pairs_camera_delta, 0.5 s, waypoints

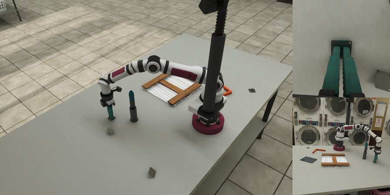R -203 108 1408, 5 78 62, 60 47 -65, 5. Camera 975, -5 -78 -62

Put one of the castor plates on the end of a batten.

position x=+58 y=-105 z=+65 rotation rx=+1.5 ry=+23.7 rz=+19.1 grip=-5
